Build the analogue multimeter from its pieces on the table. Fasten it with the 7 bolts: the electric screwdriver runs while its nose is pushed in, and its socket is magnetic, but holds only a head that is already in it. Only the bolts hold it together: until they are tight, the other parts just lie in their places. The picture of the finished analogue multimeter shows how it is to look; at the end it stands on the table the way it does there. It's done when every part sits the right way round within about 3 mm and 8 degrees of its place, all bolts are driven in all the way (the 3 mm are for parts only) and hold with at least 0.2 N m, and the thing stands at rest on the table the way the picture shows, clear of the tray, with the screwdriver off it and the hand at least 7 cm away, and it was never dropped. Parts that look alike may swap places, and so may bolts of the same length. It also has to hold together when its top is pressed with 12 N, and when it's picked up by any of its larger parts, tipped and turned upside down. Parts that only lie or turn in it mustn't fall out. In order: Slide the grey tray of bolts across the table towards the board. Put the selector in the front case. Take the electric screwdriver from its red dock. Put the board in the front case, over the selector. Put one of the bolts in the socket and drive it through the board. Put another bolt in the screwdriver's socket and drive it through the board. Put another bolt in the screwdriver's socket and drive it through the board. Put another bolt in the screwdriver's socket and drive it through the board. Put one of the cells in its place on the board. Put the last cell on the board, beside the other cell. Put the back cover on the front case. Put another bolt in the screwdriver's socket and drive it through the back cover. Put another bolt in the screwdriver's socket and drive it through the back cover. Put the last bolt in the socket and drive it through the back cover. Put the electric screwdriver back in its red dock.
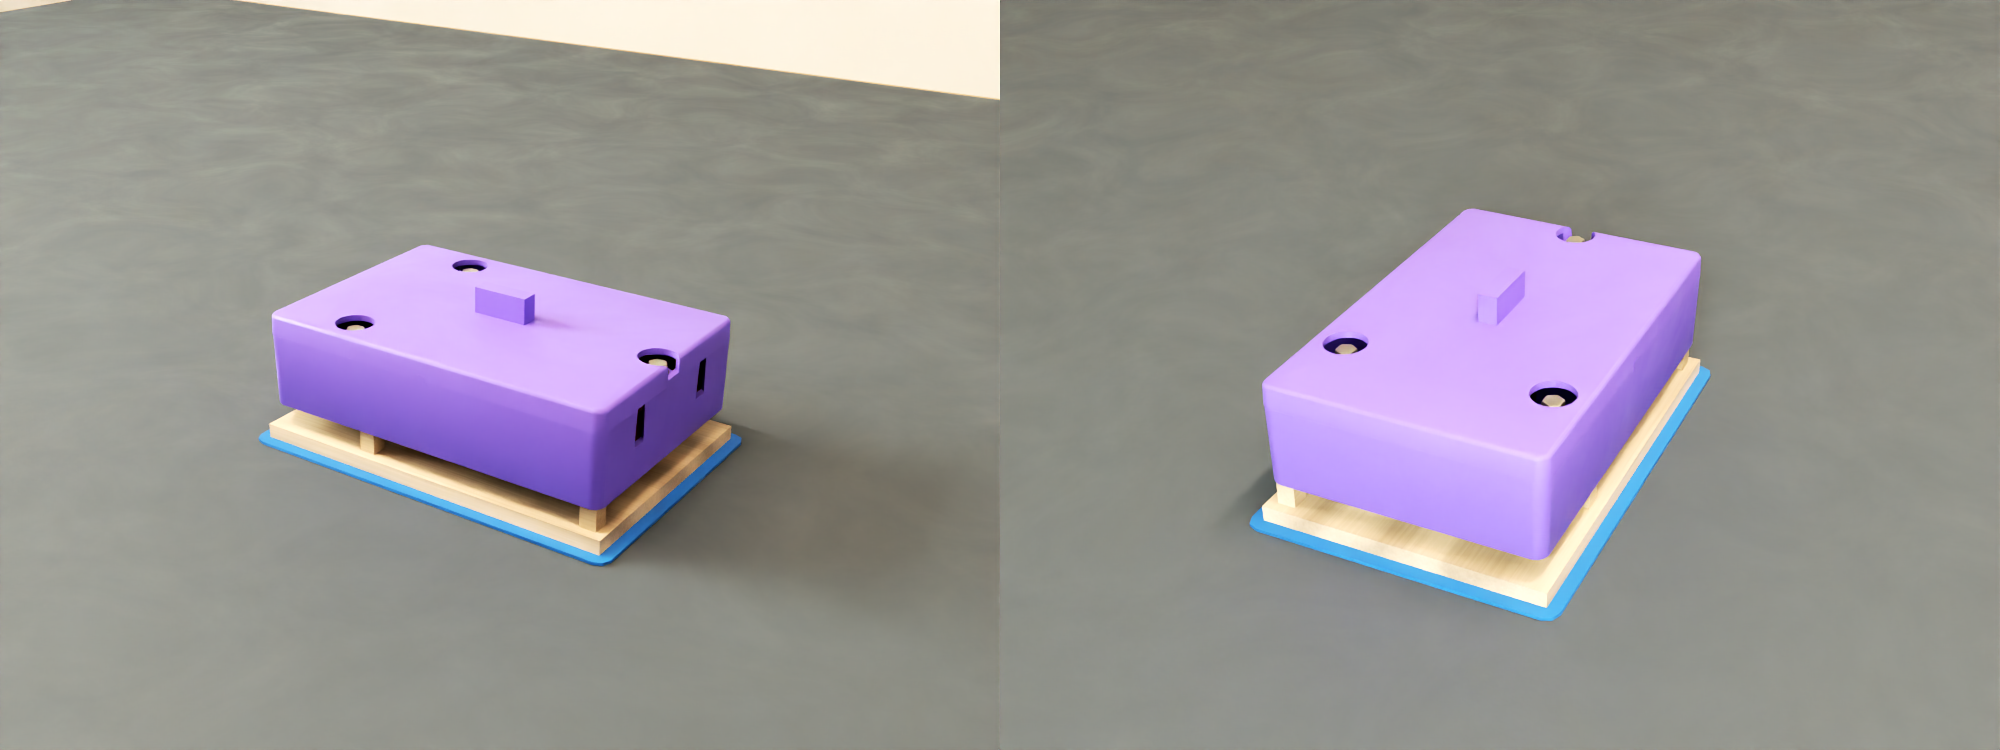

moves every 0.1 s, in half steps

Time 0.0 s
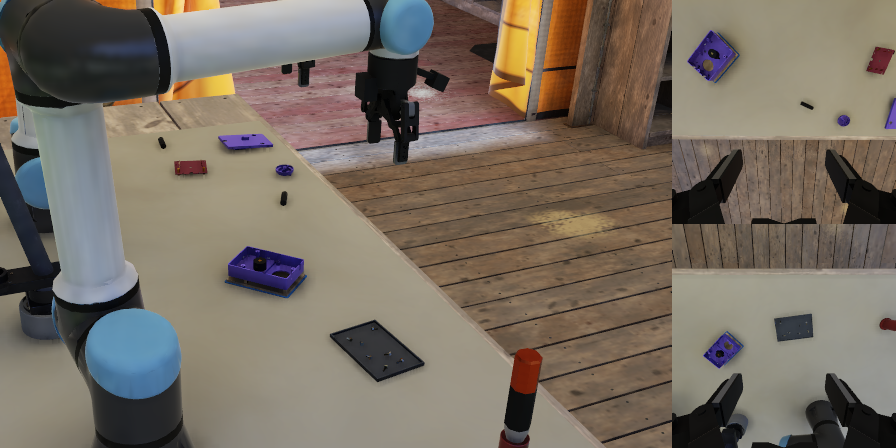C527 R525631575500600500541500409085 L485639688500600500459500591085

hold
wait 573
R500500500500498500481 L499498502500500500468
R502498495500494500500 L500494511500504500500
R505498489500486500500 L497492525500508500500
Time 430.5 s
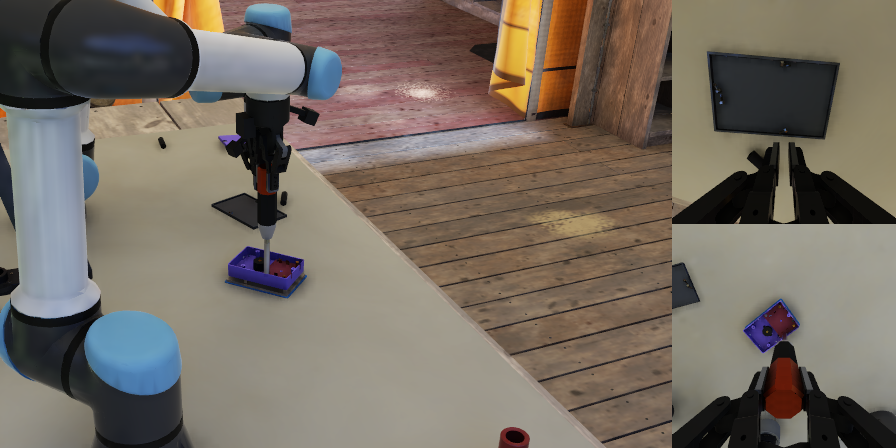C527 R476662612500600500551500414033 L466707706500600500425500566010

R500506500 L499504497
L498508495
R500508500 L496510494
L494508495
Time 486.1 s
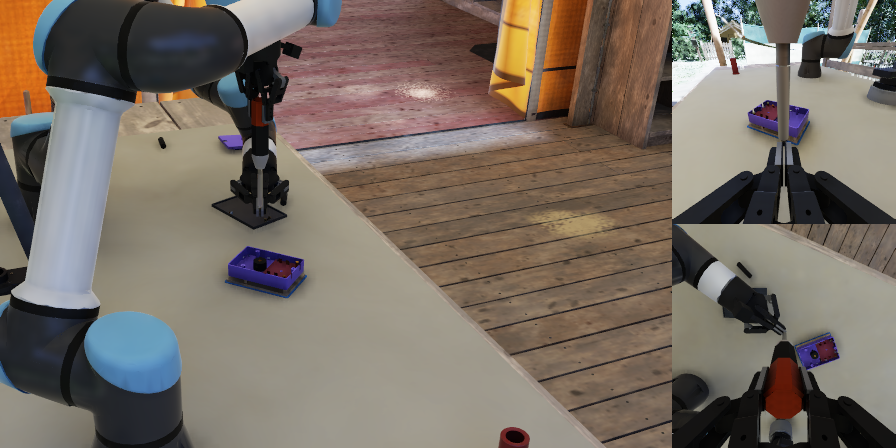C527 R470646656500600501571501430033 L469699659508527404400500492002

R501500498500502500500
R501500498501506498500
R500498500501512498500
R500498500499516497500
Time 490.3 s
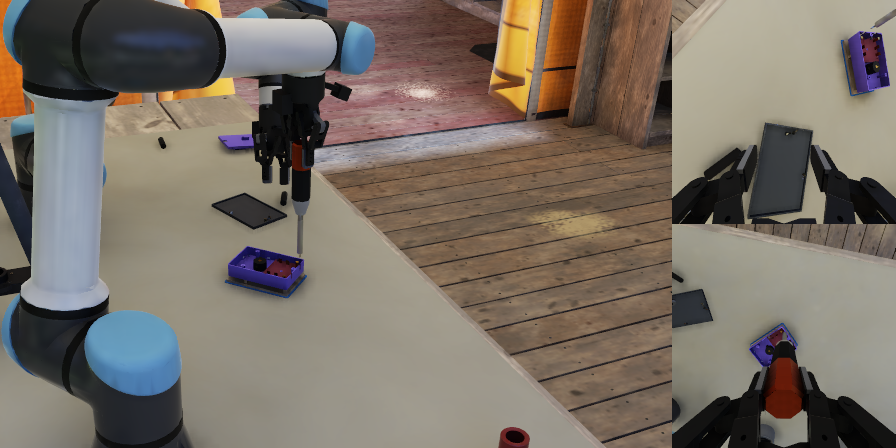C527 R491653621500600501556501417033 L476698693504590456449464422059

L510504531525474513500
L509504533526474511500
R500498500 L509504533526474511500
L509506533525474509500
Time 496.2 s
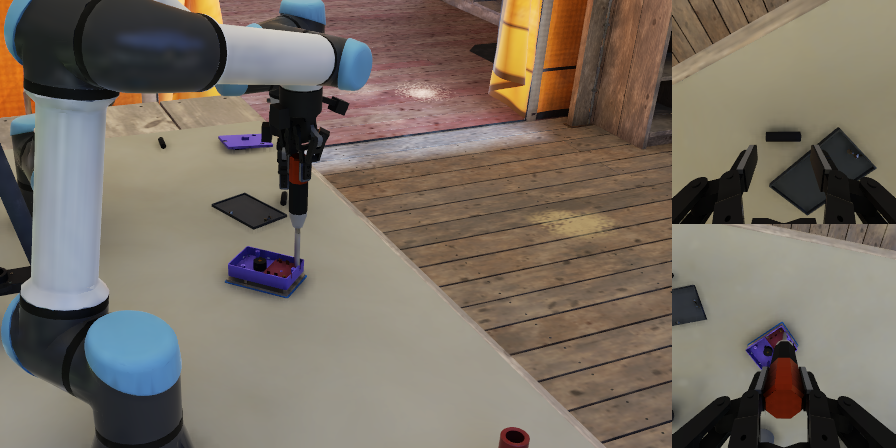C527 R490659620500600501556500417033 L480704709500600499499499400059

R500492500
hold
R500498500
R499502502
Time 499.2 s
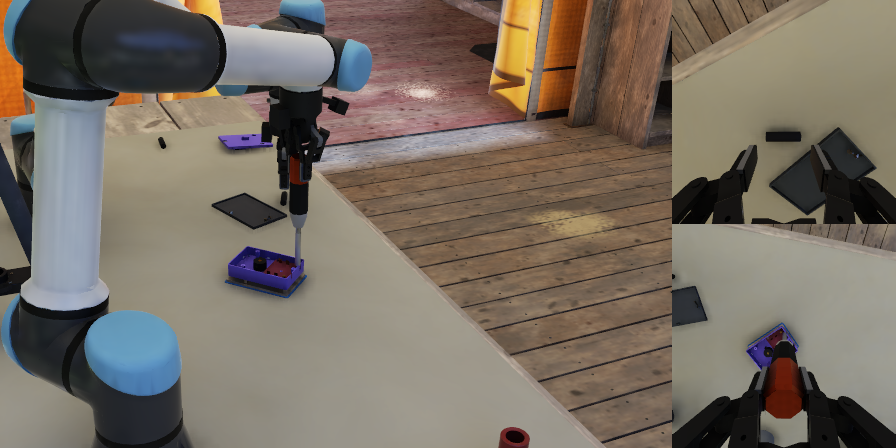C527 R490660620501600501556501417033 L480704709500600499499499400059

R498496495
hold
R501498498
hold
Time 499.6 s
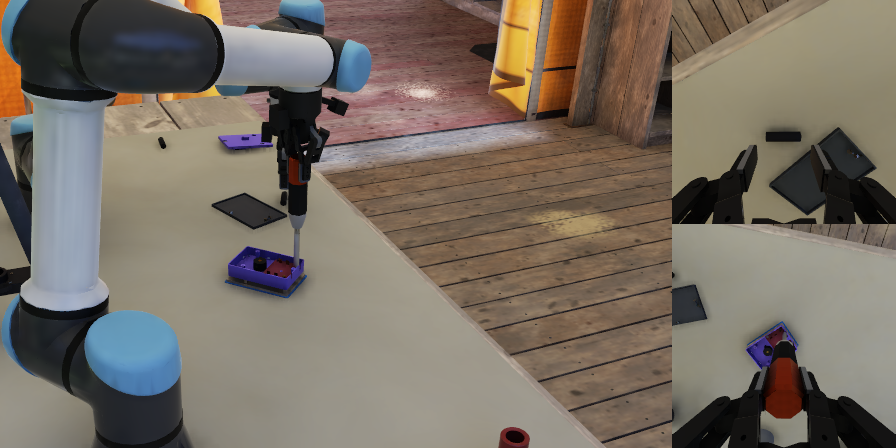C527 R490660619500600502556501417033 L480704709500600499499499400059

R501500503
R502502505
R502502505
hold
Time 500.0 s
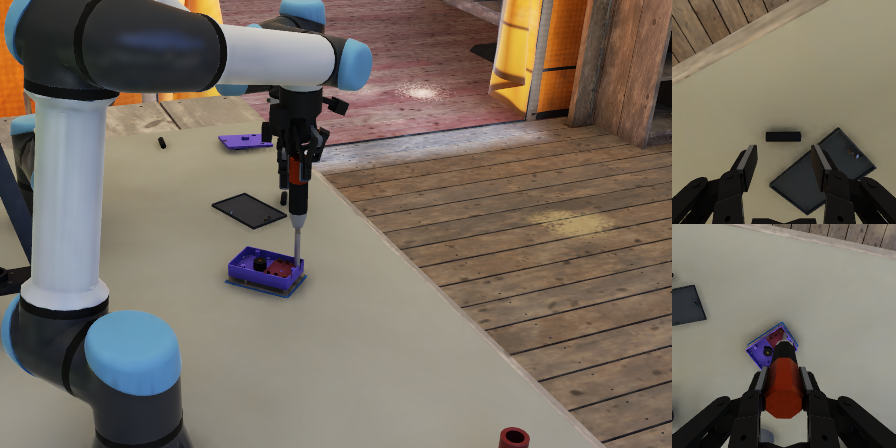C527 R490660620500600501556500417033 L480704709500600499499499400059

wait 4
R501500503
R503498503
R502498505
R505496504
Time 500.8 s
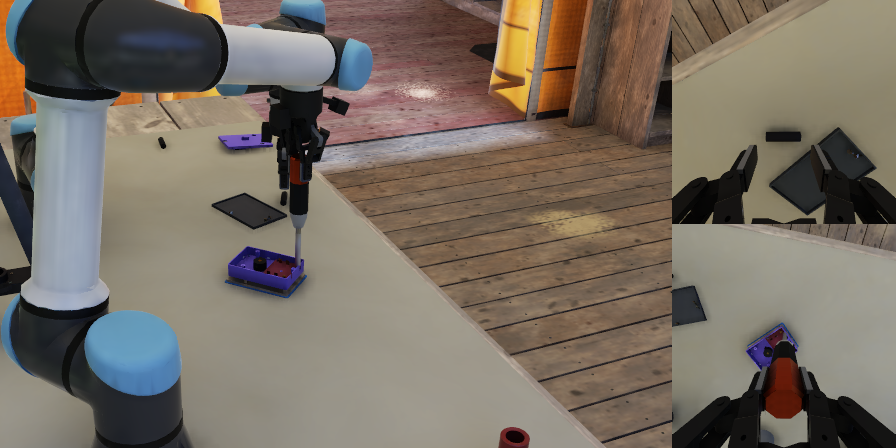C527 R490660620500600500556500417033 L480704709500600499499499400059

R503496503
hold
R498498499503500497500
R496500494
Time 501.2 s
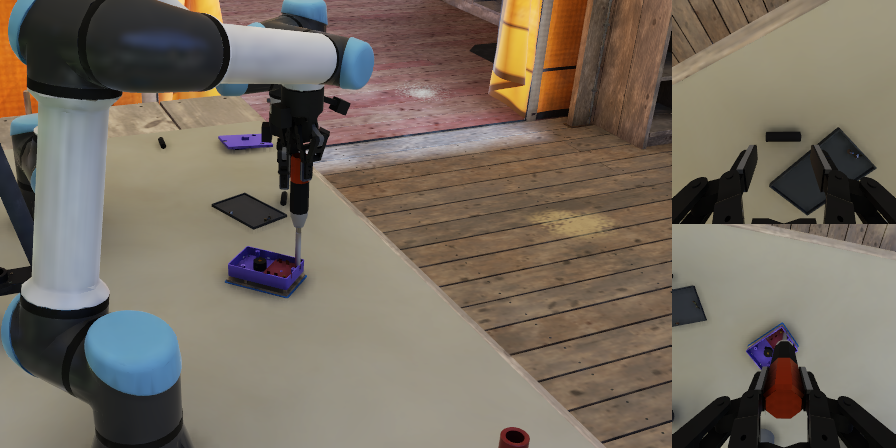C527 R490660621500600500556500417033 L480704709500600499499499400059

hold
hold
R500498500
hold
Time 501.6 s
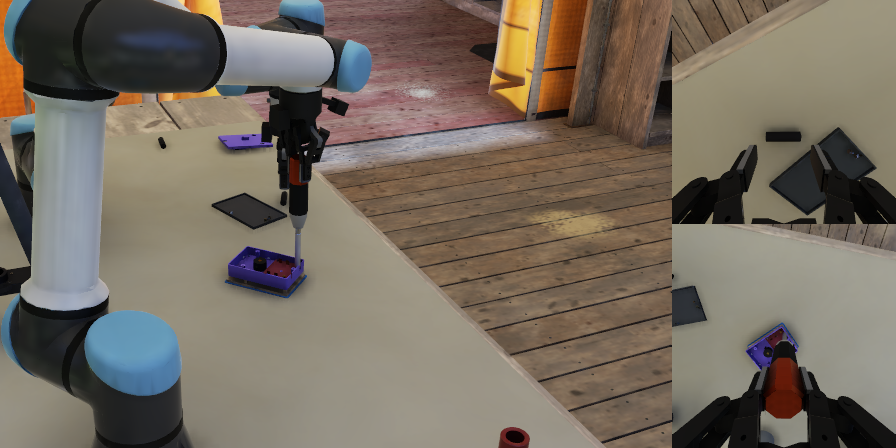C527 R490660620501600501556501417033 L480704709500600499499499400059

hold
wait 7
R500502500
R500506500
R500508500
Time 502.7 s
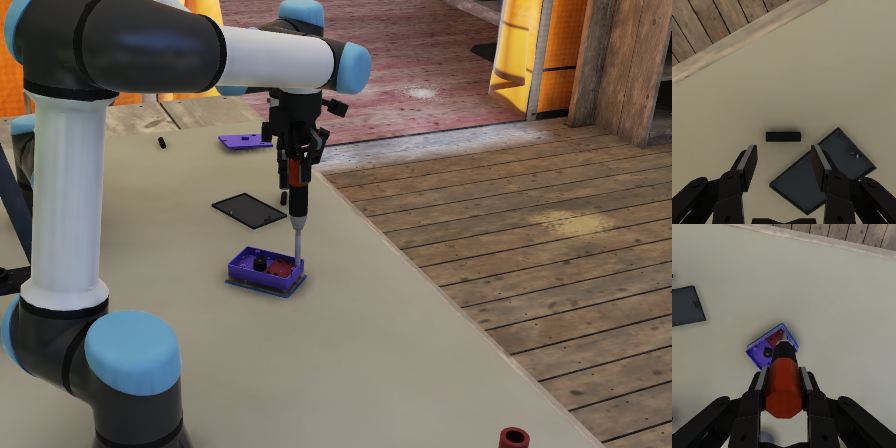C527 R490661620501600501556501417033 L480704709500600499499499400059

R500508500
R500510500
hold
hold
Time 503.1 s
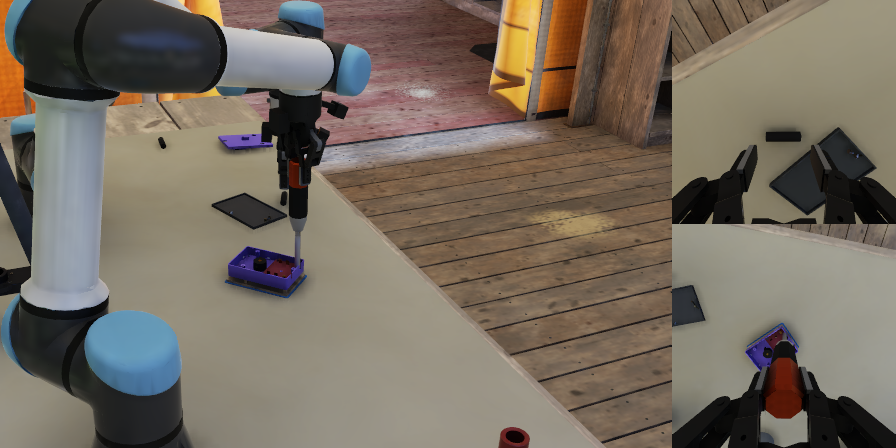C527 R490662620501600501556501417033 L480704709500600499499499400059

hold
hold
hold
hold
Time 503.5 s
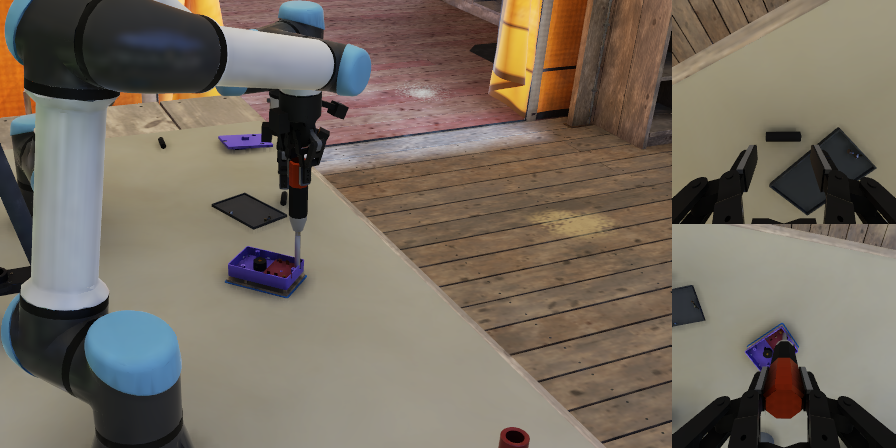C527 R490662620501600501556501417033 L480704709500600499499499400059

R500506500 L498504499
R500508500 L496516498503500499500
L494526499
L494530499502502501500
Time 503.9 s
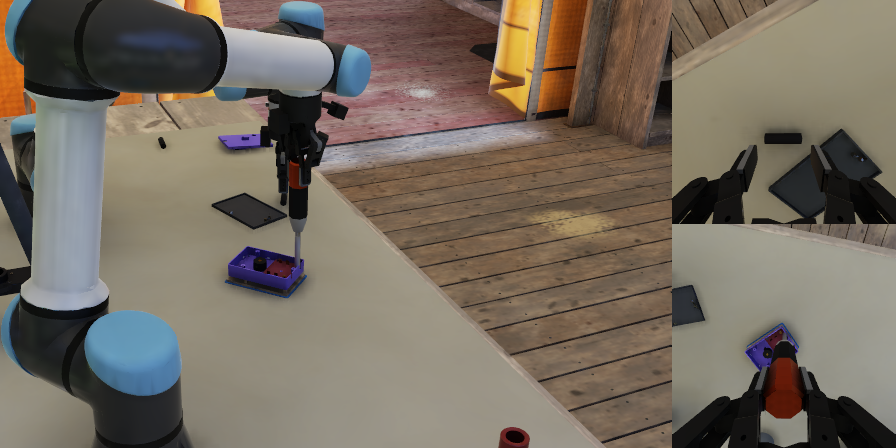C527 R490662620501600501556501417033 L479707708500600501499501400059

L494526499502502501500
R500508500 L496522498
L500516500
L500514500
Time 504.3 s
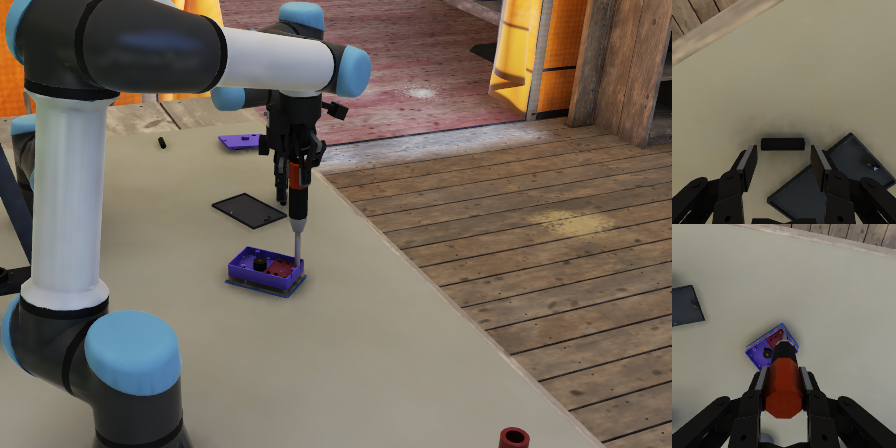C527 R490662620501600501556501417033 L478712708500600501498501400059

L500510500
L500506500
R500508500 L500504500
hold
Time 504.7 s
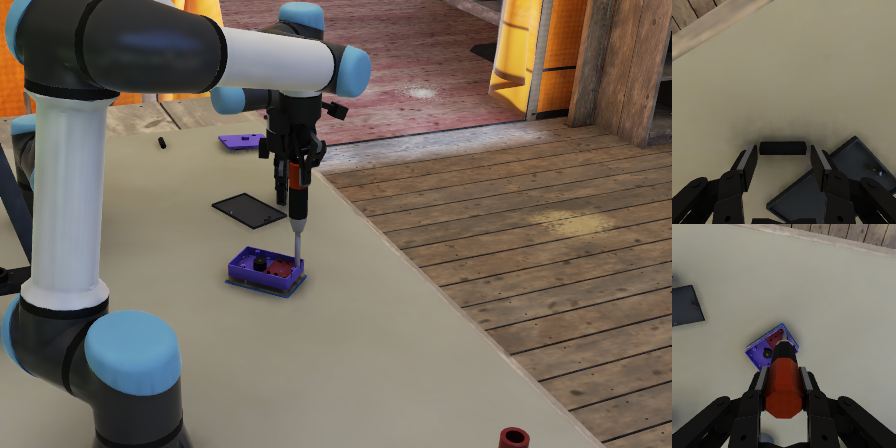C527 R490662620501600501556501417033 L478714708500600501498501400059

L500500500
L500500500500500500486
hold
R500508500 L500500500
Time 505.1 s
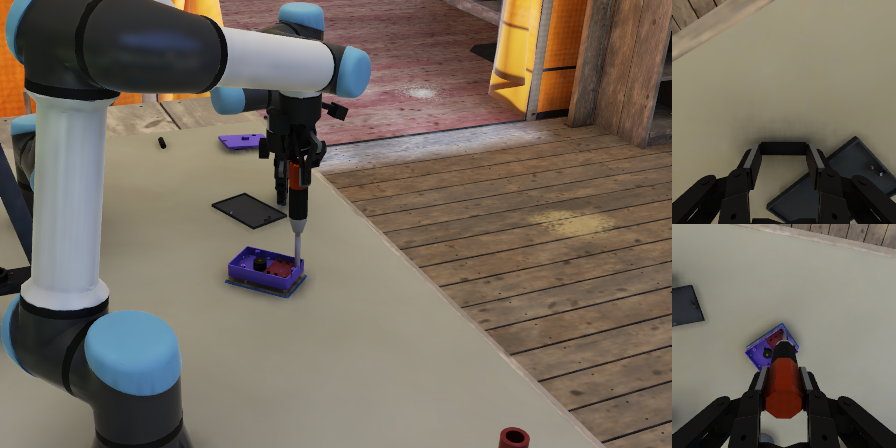C527 R490662620501600501556501417033 L478714708500600501498501400049

L500500500500500500492
hold
hold
L500500500500500500504
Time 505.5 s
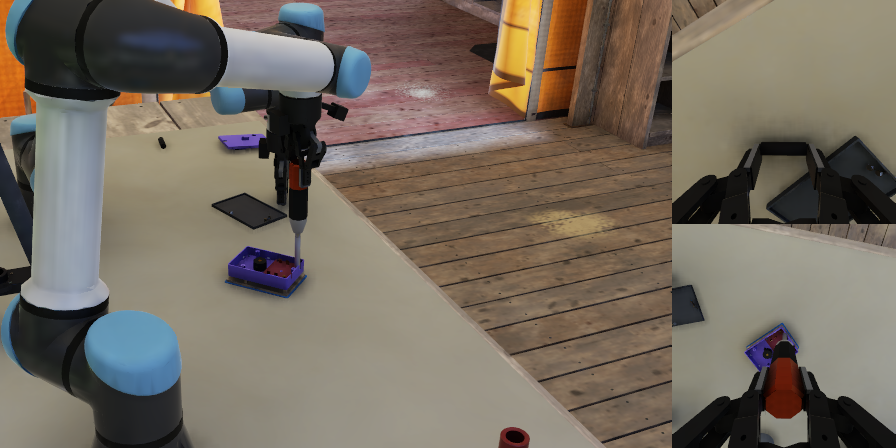C527 R490662620501600501556501417033 L478714708500600501498501400049

R500508500
hold
hold
hold
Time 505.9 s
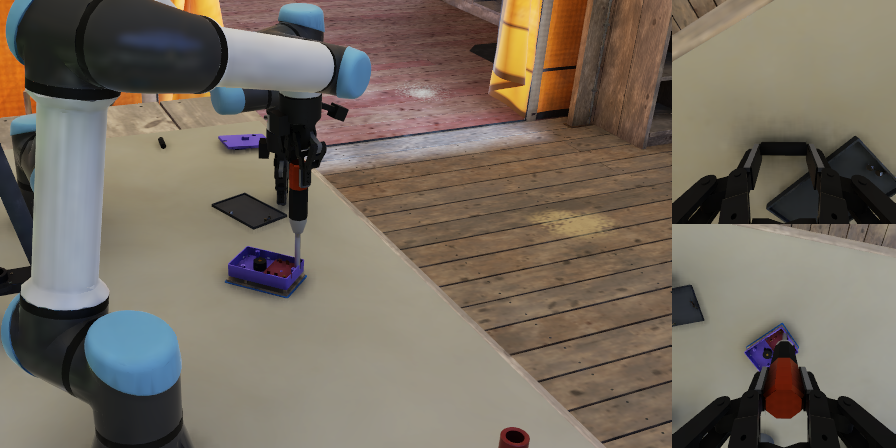C527 R490663620501600501556501417033 L478714708500600501498501400049

hold
R500508500
hold
hold
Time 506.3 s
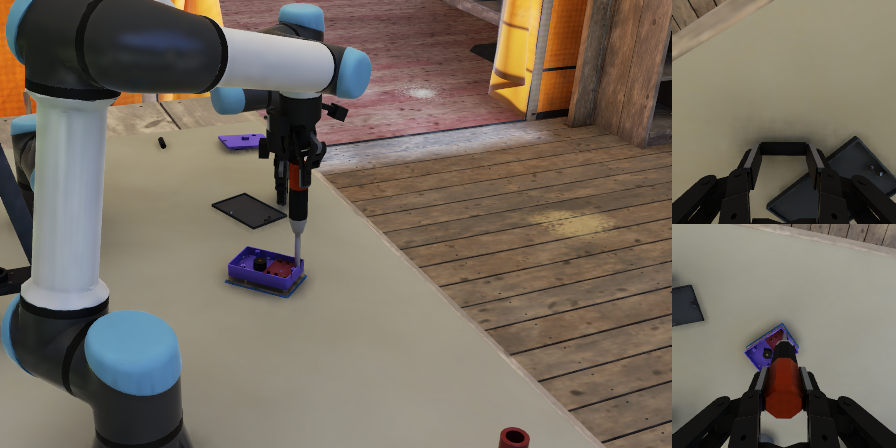C527 R490663620501600501556500417033 L478714708500600501498501400049

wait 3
R500506500501496498500
R500506500501490498500
R500476500501490498500
R499432502
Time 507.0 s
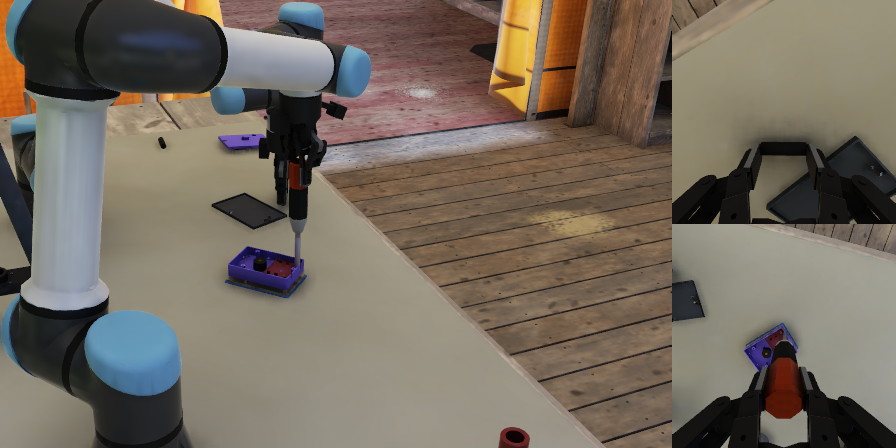C527 R490661620501600501560500420033 L478714708500600501498501400049

R499424502
R500448500
R501482498
hold
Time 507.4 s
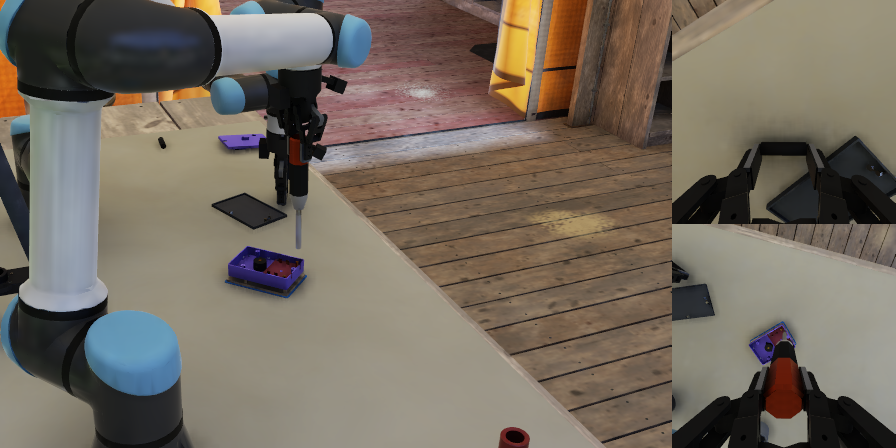C527 R490650620502600501561500421033 L478714708500600501498501400049

hold
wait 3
R499498502499500502500
hold
R500498500
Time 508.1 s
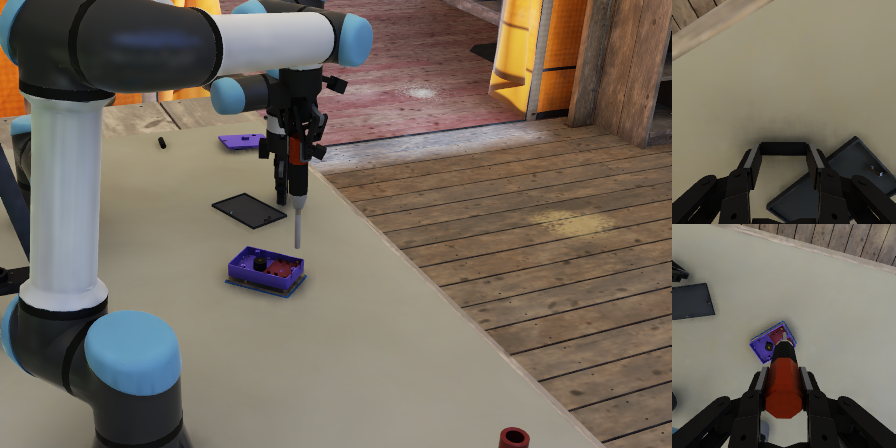C527 R490650620501600501561500421033 L478714708500600501498501400049

hold
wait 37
R502490496 L500494500
R503476488500498500500 L500482500
R509464469500496500500 L500464489500502500500
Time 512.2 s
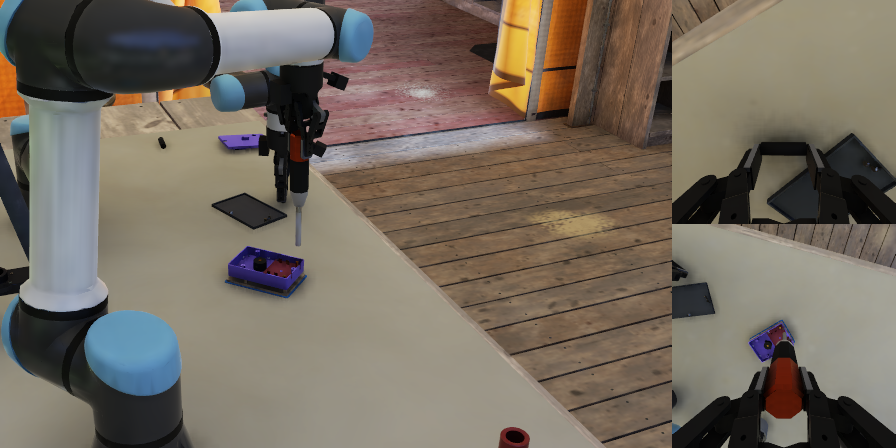C527 R490647618501600501561500421033 L478711708500600501498501400049

R521460439500494500500 L501448468500506500500
R529462416500492500500 L501444444500510500500
R530470408500492500500 L500456421499510502500
R529482406498494499500 L500472408499510502500
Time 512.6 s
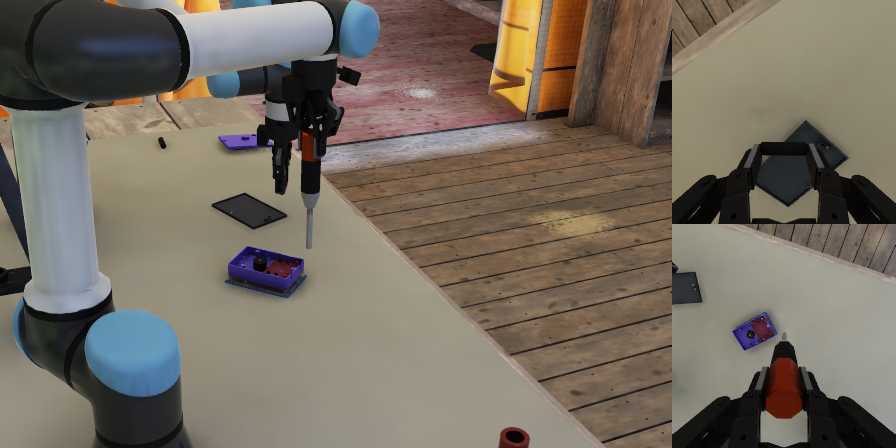C527 R496641600500600502566501425033 L478701694500600502491502400049

R529488401498494499500 L501482404498510499500
R529490401498492499500 L501488404498510499500
R530488399498492499500 L501492400497512501500
R528486403497494501500 L501492400497512501500
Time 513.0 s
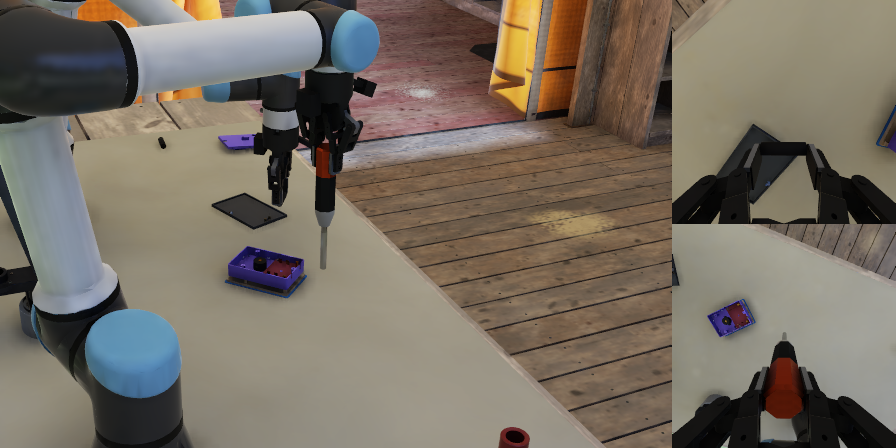C527 R503638579501600502570501428033 L479698673500600501483501401049

R527486400497494501500 L500492397497510501500
R525488400498492499500 L498490398498510499500
R525490400498492499500 L498490398498512499500
R526496404498494499500 L498488396497512501500
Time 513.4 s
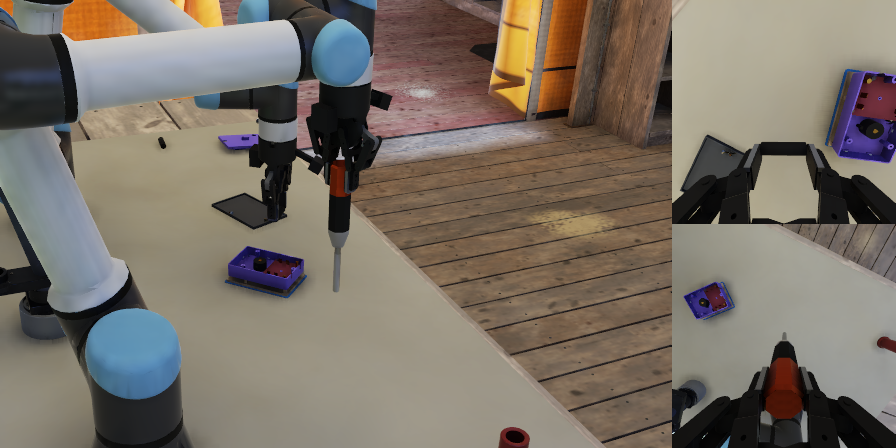C527 R508637557500600502573501432033 L478696650500600501475501403049

R523510420497494501500 L499490399497510501500
R516520444497494501500 L500492403497510501500
R511522470 L501498404498512499500
R505516489 L503506411498510499500
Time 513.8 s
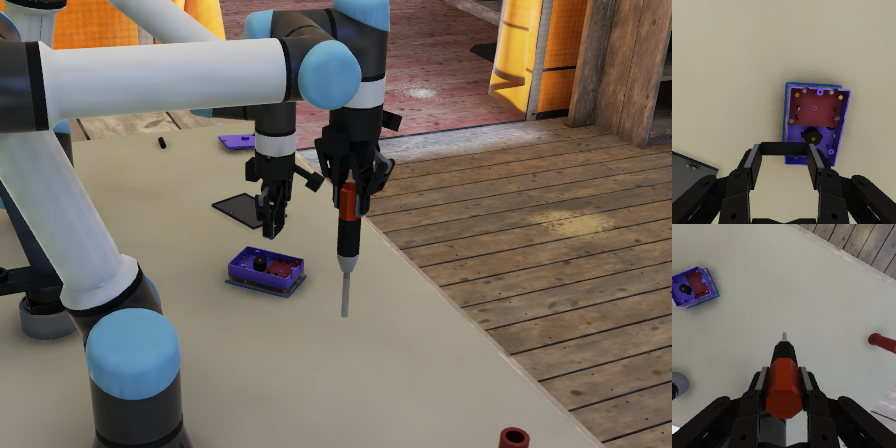C527 R511641547500600501576501434033 L478695629500600501467500406049

L502514426497508501500
L502520446498508499500
L501526470
L501522487498502499500
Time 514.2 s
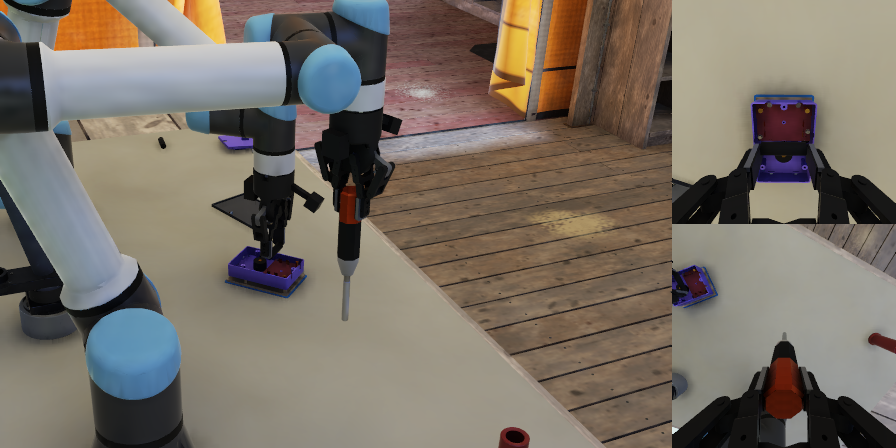C527 R511641547500600500576500434033 L478699619499600500463500407049

hold
L502502501
hold
hold
hold
hold
hold
hold
hold
hold
hold
hold
R500498500
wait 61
L500502500
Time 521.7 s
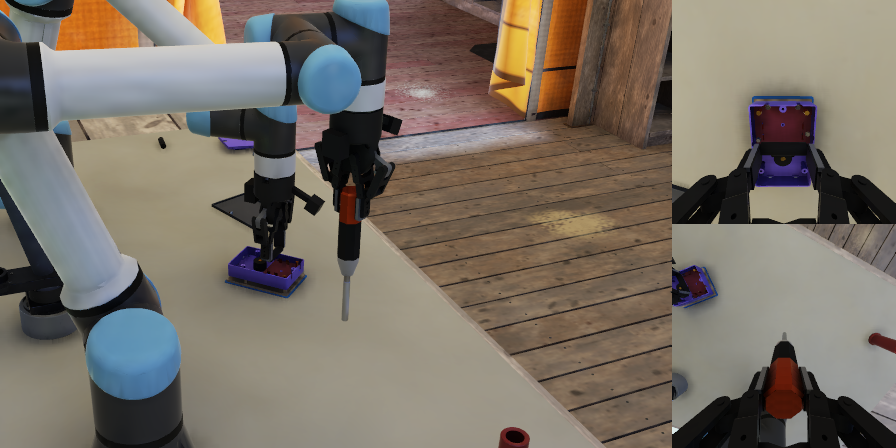C527 R511642547500600501576500434033 L479700619499600499463499407049

L500506500
L497510501
L497514501502500501500
L497514501
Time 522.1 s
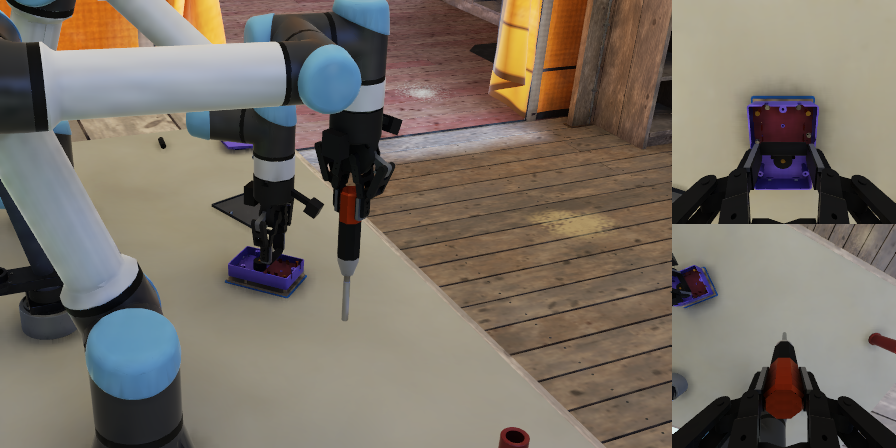C527 R511642547500600501576500434033 L478702619499600500463500407049

L498512499
L500508500
L500508500
L500506500
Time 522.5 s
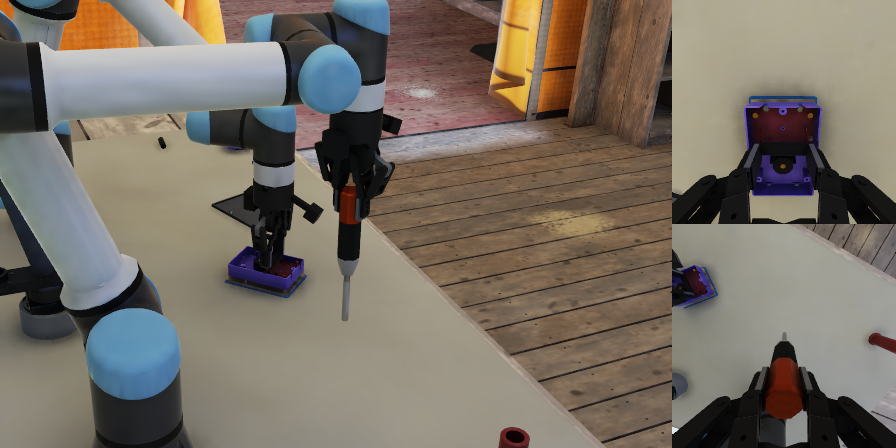C527 R511642547500600501576500434033 L478704619499600500463500407049

L500504500
hold
hold
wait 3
L499504502
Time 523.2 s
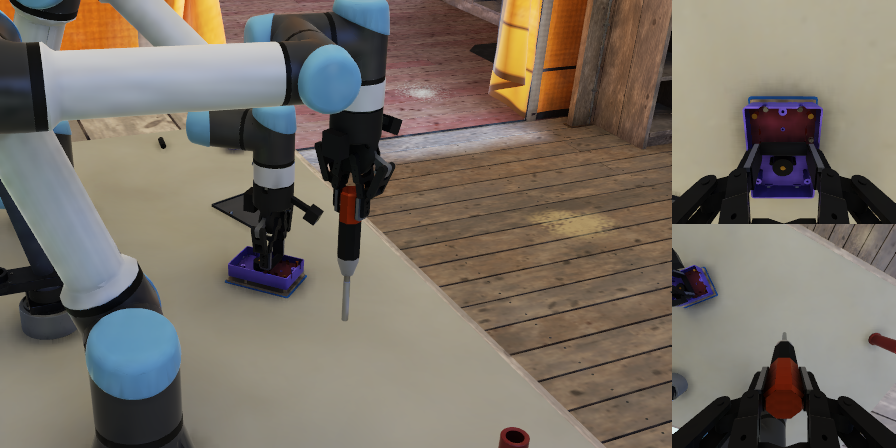C527 R511642547500600501576500434033 L478705619499600500463500407049

L501506503
L501508503
L502508501
L500508500
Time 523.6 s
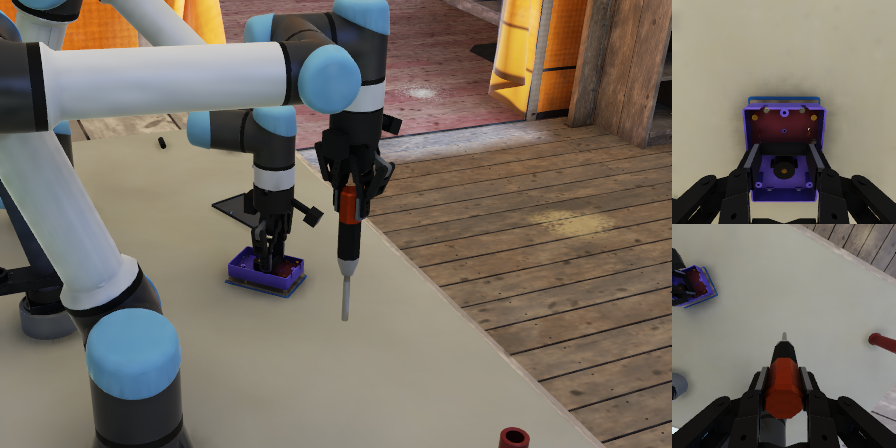C527 R511642547500600501576500434033 L478706620499600500463500407049

L500510500
L499512502
L499510502
L499508502
hold
hold
hold
hold
L499506502
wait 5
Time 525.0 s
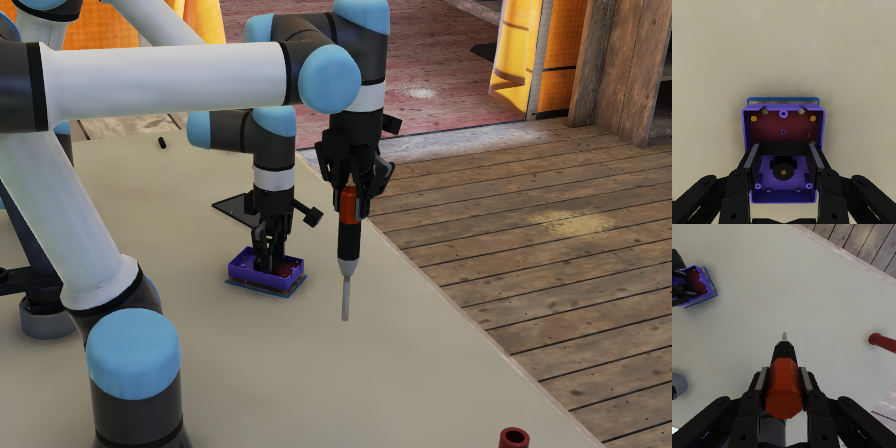C527 R511642547500600501576500434033 L478706619499600500462499407049

L499506502502500501514
L499506502502500501506
hold
hold
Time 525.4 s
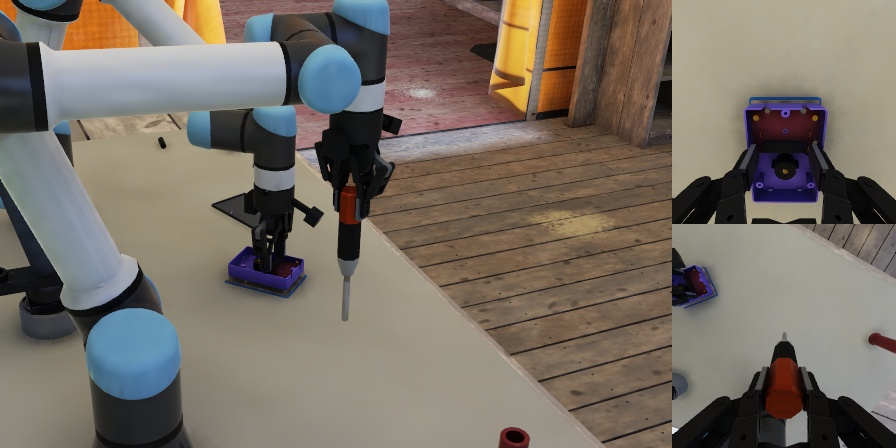C527 R511642547500600501576500434033 L478706620499600501463500407056

hold
hold
L498504499498500499500
L498498499
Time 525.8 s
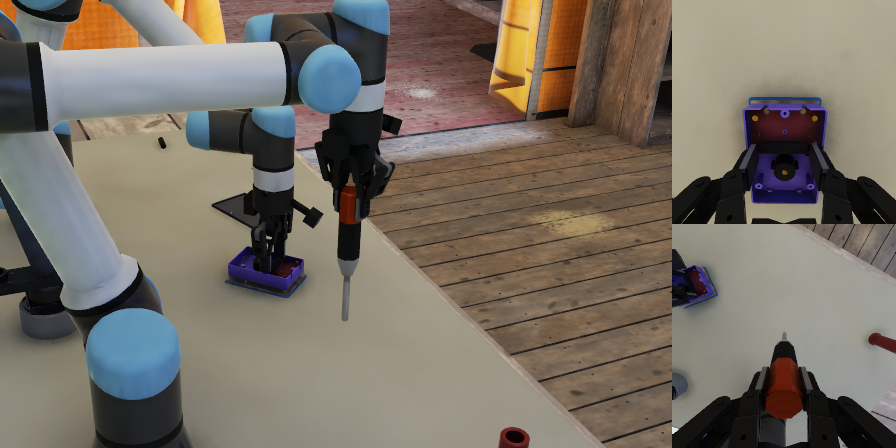C527 R511642547500600501576500434033 L478707620500600501463501407055

L498490499
L500478500
L500468500
L501470498
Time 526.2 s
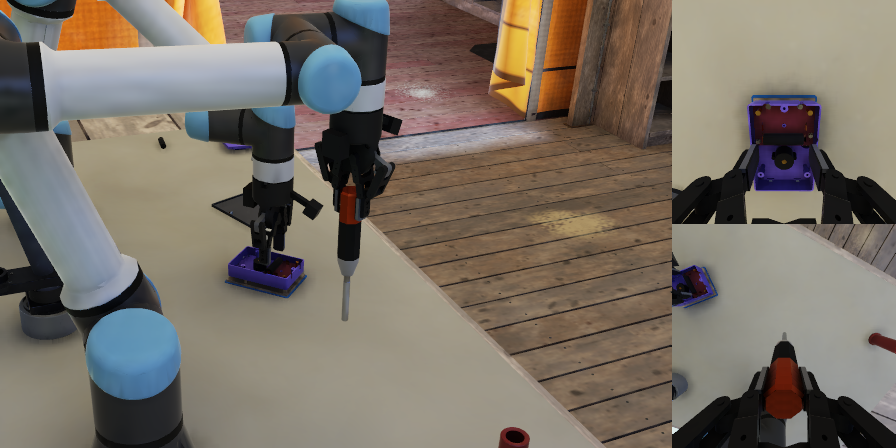C527 R511642547500600501576500434033 L478701620500600500463500407055

L501478498
L500490500
hold
hold
L500498500
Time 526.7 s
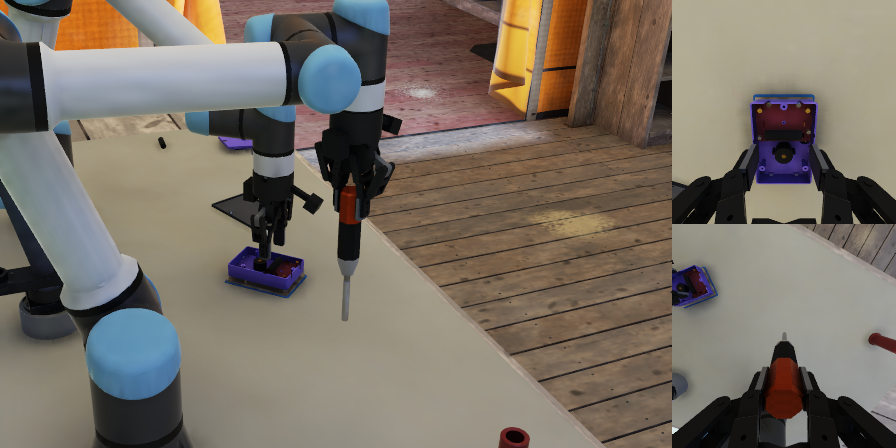C527 R511642547500600501576500434033 L478700619500600500463500407055

hold
hold
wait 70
L500500500500500500503
L497490507500498500500
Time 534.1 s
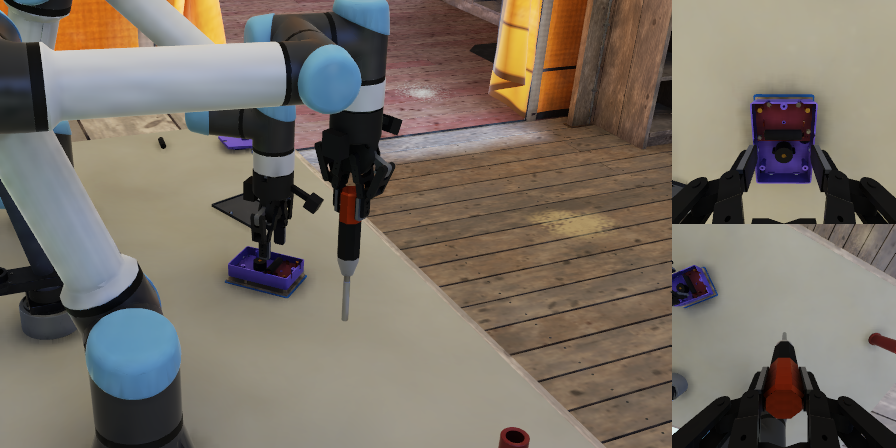C527 R511642547500600501576500434033 L478699620500600500463500407058

L492476518500496500500
L479470543500494500500
L464476571500492500500
L455484590500490500500
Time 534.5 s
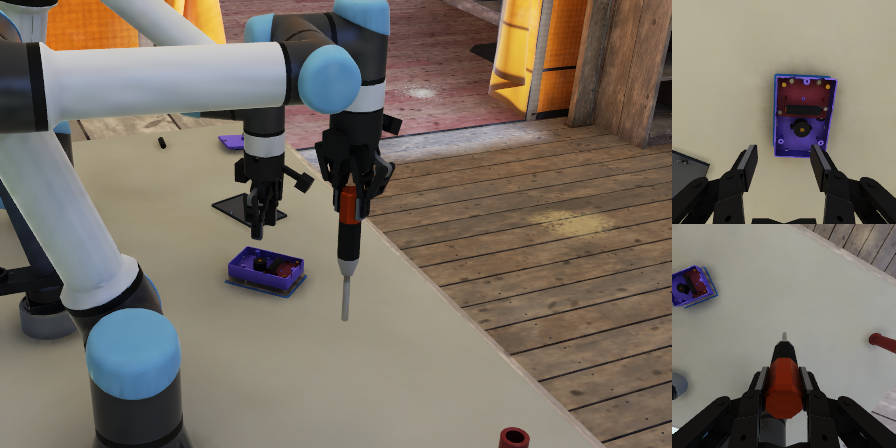C527 R511642547500600501575501434033 L472694631500600500468500405058

R500498500 L453492595502488501500
L453500595501488503500
L450504596501488503500
L451506594502488501500
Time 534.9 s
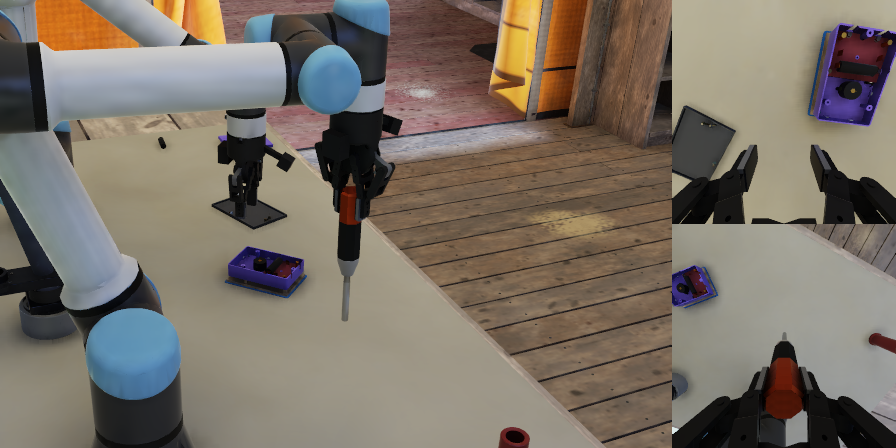C527 R511642547500600501576501434033 L462694652500600499476499403058

L452504597502488501500
L454502598502490501500
L452500601502490501500
L453502600502488501500
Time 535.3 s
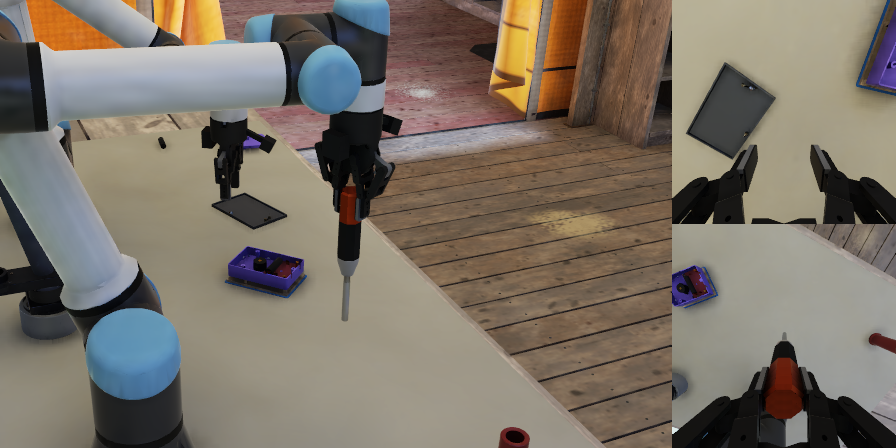C527 R511642547500600501576501434033 L452694673501600499484499401058

L454502598502488501500
L453504600504488502500
L453506600504488502500
L451506599501488503500
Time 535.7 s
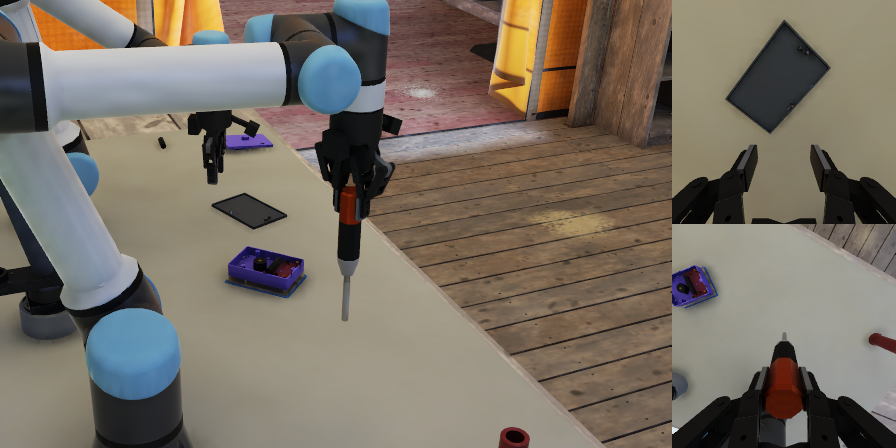C527 R511642547500600501576501434033 L442695694501600499493499400058

L450504598501490503500
L450502598502488501500
L451502601504488502500
L452504597504490502500
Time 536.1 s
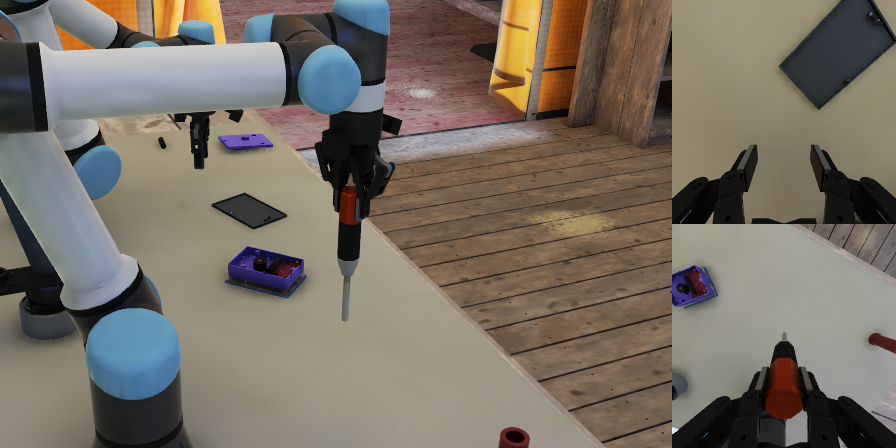C527 R511642547500600501576501434033 L431696716501600499501499400058

L452506597502488501500
L453506595502488501500
L454504593502488501500
L454502593501488503500
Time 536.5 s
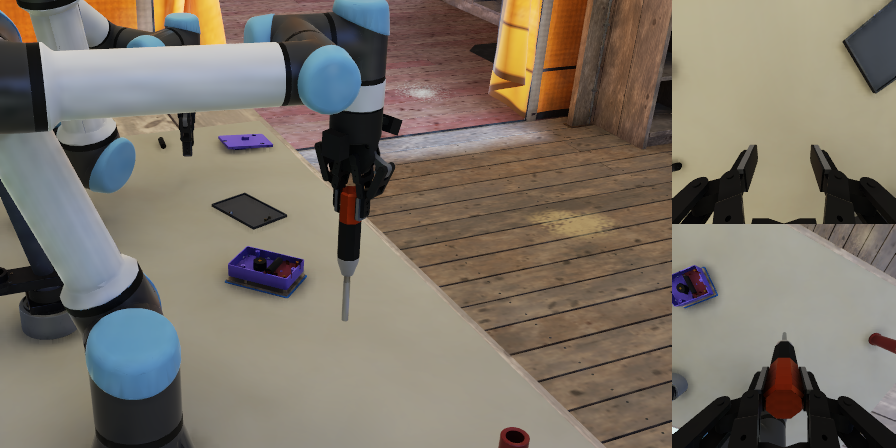C527 R511642547500600501576501434033 L420697736501600499510499401058

L455500596501490503500
L456502599502490501500
L452504601502488501500
L452504597502488501500
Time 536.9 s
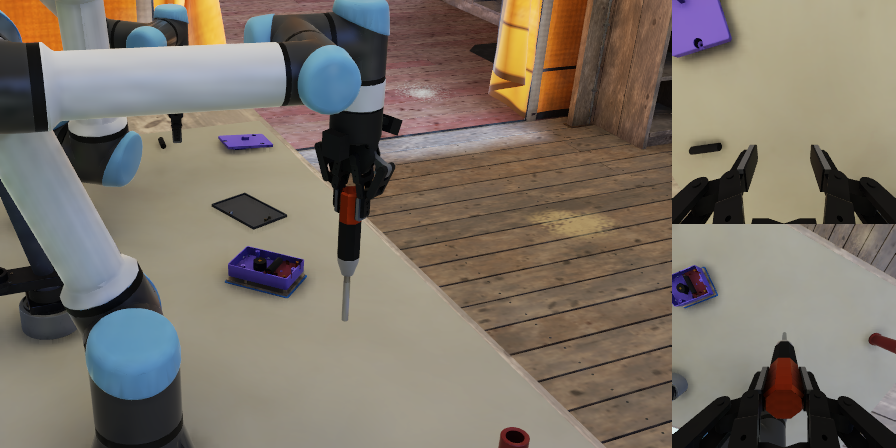C527 R511642547500600501576501434033 L410697757501600499519499402058

L451502601502488501500
L452504597502488501500
L453510595502488501500
L459520582502490501500
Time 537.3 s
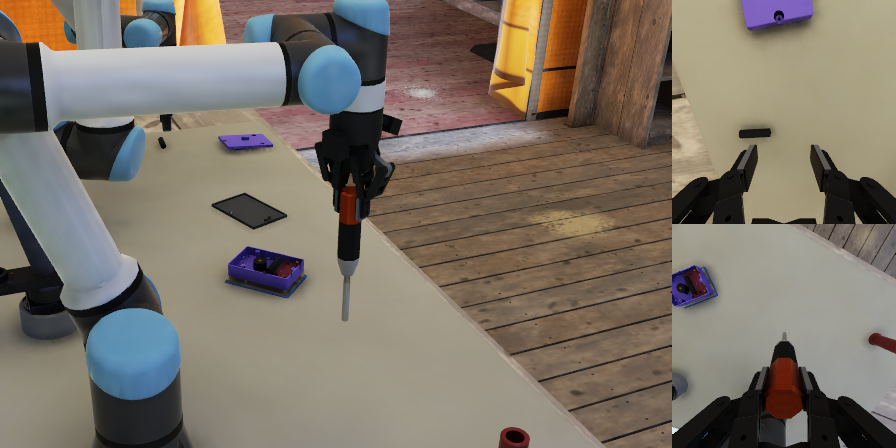C527 R511642547500600501576501434033 L400699777501600499527499404058

L464528571502492501500
L476530548502494501500
L489528526502496501500
L498520510
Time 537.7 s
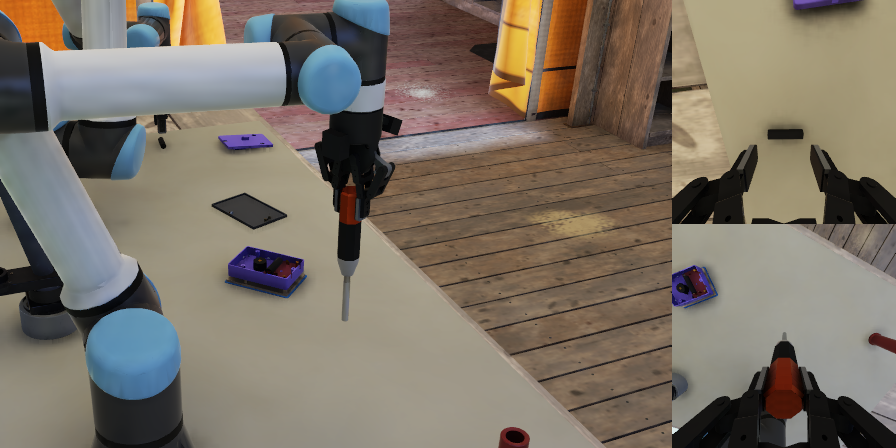C527 R511642547500600501576500434033 L396705786501600499531499405058

L499508502502498501500
hold
hold
hold
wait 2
